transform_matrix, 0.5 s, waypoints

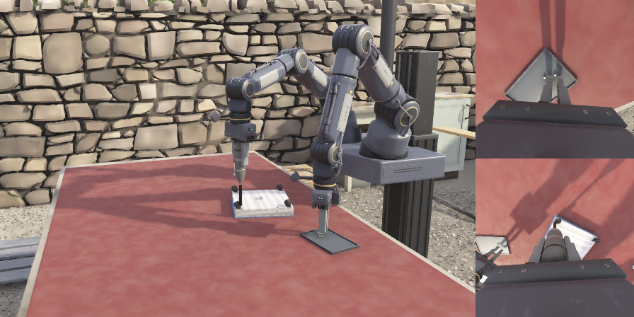R 576 132 190, 1 1 -100, 30 -95 0, 36. L 396 354 27, 0 -1 -100, -64 -77 0, 9. Base. Camera 980 1454 531, -28 -93 -24, -96 29 -2
right matrix: 0.953 0.302 0.010 0.576 0.301 -0.953 0.007 0.132 0.012 -0.004 -1.000 0.190; gripper: 0.036
left matrix: 0.770 -0.638 0.004 0.396 -0.638 -0.770 -0.005 0.354 0.007 0.001 -1.000 0.027; gripper: 0.009
base: 0.000 0.000 0.000

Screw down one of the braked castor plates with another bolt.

right matrix: 0.953 0.301 0.011 0.576 0.301 -0.953 0.008 0.132 0.013 -0.004 -1.000 0.187; gripper: 0.000
left gripper: 0.010
